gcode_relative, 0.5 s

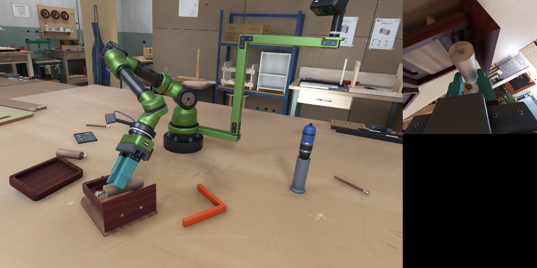R 496 91 103, 68 -5 -73, 36 89 28, 29. Camera 928 512 450, -85 -39 -35, -44 90 5

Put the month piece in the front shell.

G91 G1 X0.7 Y-0.1 Z-3.6 A0.0 B0.0 C0.0 S20.3
